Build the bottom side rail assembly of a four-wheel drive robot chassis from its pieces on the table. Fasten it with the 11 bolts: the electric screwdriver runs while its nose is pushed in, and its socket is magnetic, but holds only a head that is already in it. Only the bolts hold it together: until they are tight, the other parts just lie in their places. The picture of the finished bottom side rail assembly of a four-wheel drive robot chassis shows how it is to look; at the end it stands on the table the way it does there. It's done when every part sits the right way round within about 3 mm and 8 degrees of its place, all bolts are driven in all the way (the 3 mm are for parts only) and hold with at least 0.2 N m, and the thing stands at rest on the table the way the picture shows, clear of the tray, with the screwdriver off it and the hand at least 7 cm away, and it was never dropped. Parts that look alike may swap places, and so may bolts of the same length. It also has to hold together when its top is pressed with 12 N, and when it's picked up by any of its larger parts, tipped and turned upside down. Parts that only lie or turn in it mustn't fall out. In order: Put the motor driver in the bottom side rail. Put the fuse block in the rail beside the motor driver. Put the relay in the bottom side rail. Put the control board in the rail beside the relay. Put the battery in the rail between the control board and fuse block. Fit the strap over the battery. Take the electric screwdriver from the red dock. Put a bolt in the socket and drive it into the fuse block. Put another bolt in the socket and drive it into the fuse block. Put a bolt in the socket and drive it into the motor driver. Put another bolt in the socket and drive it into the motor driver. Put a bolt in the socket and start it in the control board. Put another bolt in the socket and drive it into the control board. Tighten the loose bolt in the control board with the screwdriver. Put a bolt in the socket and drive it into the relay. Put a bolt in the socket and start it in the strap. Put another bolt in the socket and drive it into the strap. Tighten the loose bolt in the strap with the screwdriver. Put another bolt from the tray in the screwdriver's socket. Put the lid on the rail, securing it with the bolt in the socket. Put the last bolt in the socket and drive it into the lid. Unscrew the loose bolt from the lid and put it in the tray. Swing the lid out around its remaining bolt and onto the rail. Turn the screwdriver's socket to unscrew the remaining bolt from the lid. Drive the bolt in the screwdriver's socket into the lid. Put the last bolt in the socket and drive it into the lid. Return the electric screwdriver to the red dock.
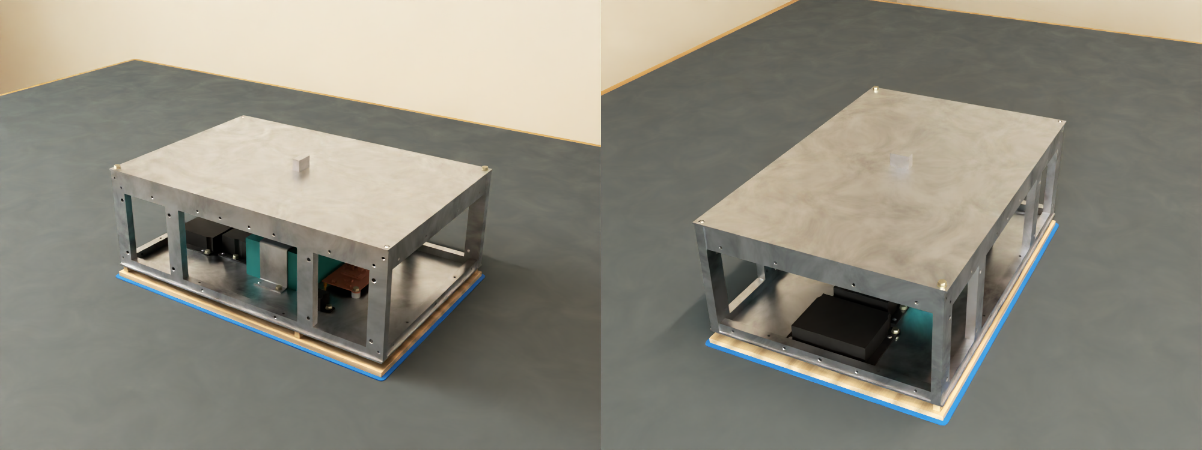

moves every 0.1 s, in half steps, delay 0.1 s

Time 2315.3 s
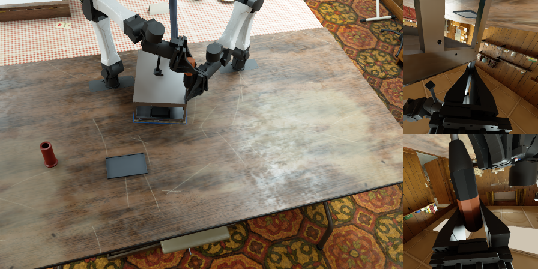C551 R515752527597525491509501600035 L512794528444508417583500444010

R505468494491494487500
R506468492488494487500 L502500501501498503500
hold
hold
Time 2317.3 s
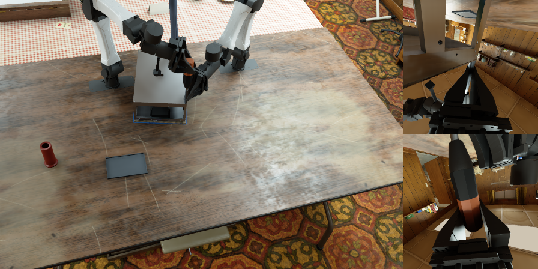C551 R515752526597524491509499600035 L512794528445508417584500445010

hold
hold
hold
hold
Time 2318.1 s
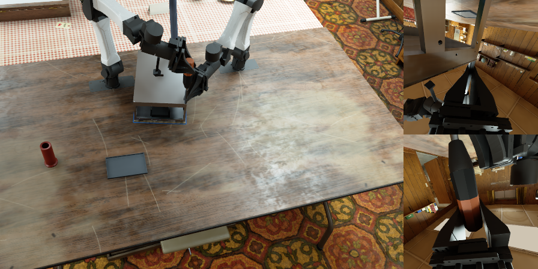C551 R515752526597524492509499600035 L512794528445508417584500445010

hold
hold
hold
hold
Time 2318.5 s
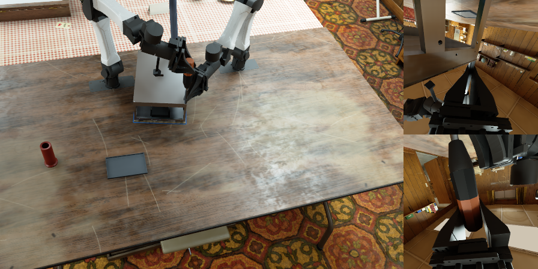C551 R515752526597524492509499600035 L512794528445508417584500445010

hold
hold
hold
hold
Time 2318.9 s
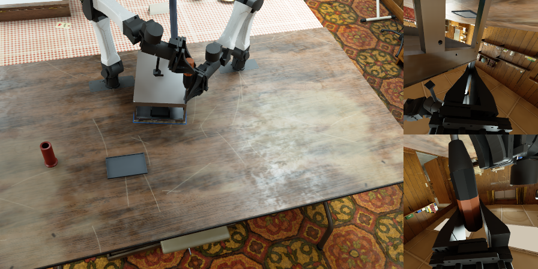C551 R515752526597524492509499600035 L512794528445508417584500445010

hold
hold
hold
hold
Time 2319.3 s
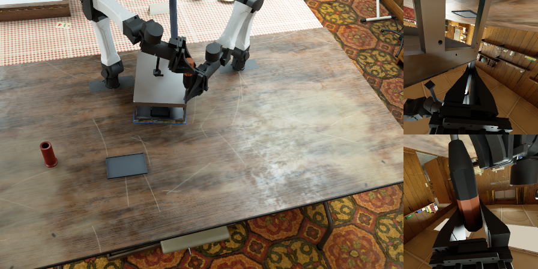C551 R515752526597524492509499600035 L512794528445508417584500445010

hold
hold
hold
hold
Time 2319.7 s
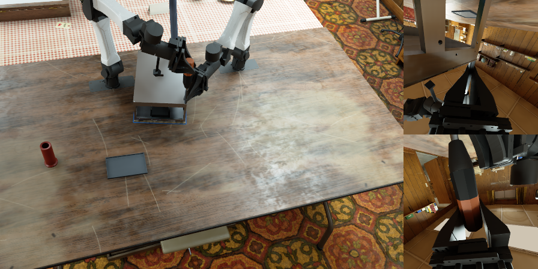C551 R515752526597524492509499600035 L512794528445508417584500445010

hold
hold
hold
hold
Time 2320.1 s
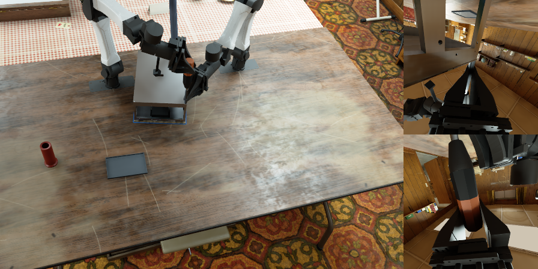C551 R515752526597524492509499600035 L512794528445508417584500445010

hold
hold
hold
hold
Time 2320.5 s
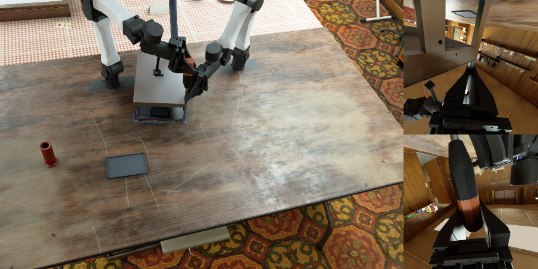C551 R515752526597524492509499600035 L512794528445508417584500445010

hold
hold
hold
L499500502501500503509
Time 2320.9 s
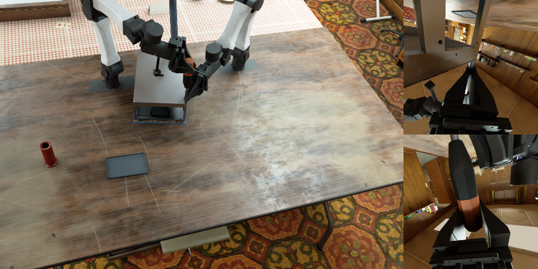C551 R515752526597524492509499600035 L512794528445508417584500445010

hold
hold
L499500502502500501509
hold
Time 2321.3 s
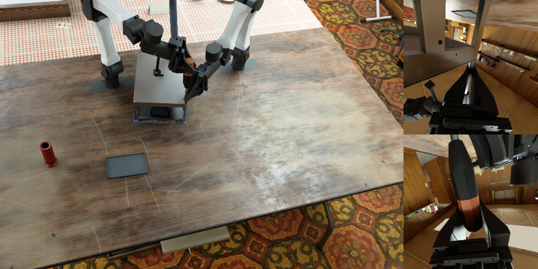C551 R515752526597524492509499600035 L512794528445508417584500445011

L500500500
hold
hold
hold
